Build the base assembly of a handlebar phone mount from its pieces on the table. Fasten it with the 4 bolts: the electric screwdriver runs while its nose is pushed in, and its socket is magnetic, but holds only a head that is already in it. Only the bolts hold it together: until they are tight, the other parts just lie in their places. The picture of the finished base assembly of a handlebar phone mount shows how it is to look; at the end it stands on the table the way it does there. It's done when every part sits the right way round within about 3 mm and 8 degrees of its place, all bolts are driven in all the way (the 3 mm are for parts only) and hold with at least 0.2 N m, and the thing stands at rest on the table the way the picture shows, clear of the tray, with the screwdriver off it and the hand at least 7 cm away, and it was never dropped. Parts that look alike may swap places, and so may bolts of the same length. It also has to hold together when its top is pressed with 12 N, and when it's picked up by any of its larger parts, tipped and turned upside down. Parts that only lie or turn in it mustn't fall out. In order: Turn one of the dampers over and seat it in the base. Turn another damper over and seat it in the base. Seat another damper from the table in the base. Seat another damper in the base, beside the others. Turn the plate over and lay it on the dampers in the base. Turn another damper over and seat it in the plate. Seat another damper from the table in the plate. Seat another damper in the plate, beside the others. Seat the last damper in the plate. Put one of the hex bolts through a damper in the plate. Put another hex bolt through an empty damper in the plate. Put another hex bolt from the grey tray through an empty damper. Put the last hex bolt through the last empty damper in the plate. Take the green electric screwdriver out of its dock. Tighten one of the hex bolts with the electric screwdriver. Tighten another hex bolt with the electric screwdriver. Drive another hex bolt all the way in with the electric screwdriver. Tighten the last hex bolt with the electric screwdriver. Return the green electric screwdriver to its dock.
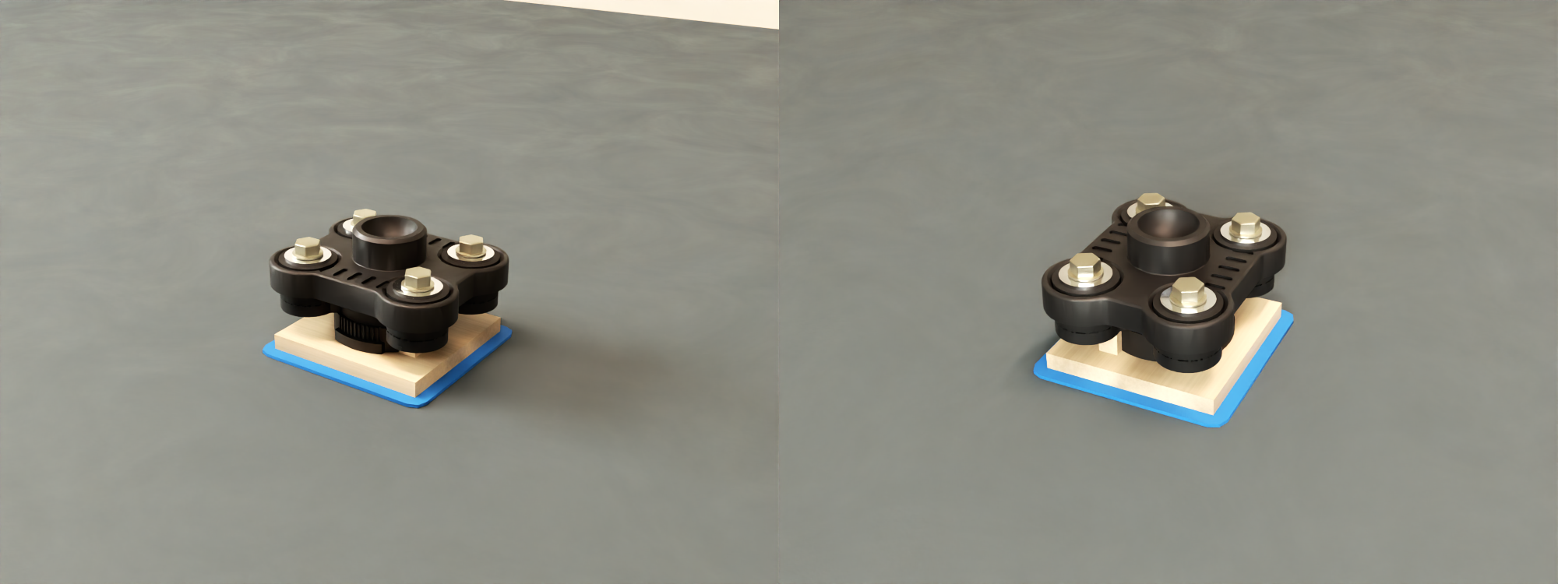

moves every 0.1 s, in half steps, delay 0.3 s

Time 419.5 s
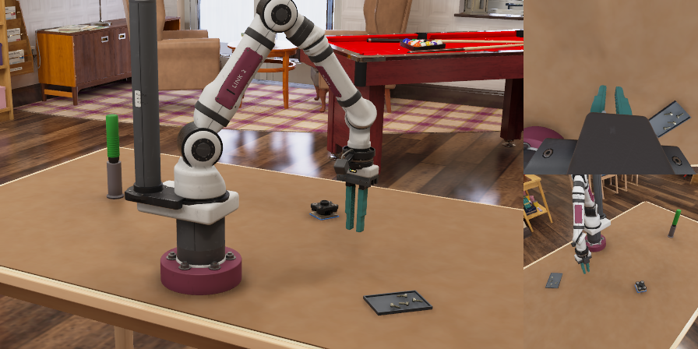C517 R548654672500600499578499438014

R514506446498538499500
R514508446498538499500
R512508445498538499500
R512508445499536502500
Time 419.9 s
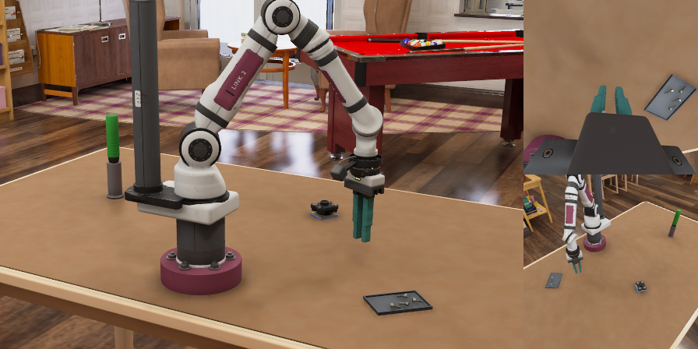C517 R551655659500600499555499417014

R514508446499536502500
R514508446498538499500
R514508446496538499500
R511512447498536499500
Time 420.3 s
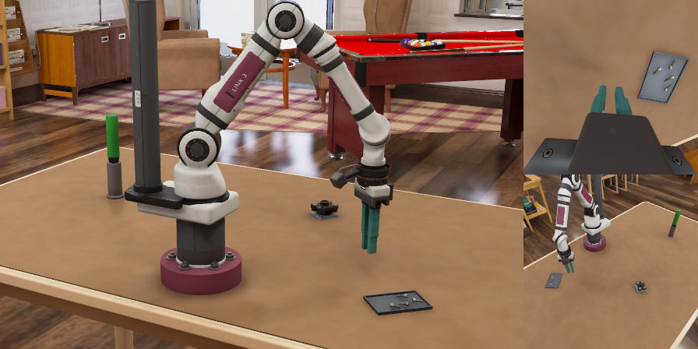C517 R554657649499600499534500406014

R511514447498536499500
R511514447498538499500
R513514447498536499500
R512520451498534499500
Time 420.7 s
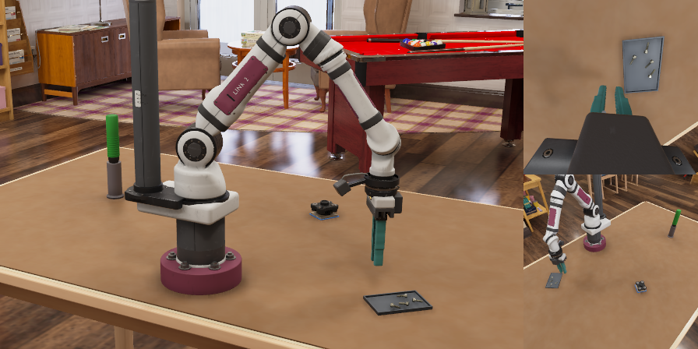C517 R557659637499600499507499400014

R510522455498532499500
R511524461498526499500
R508526469498520499500
R505526478498514499500
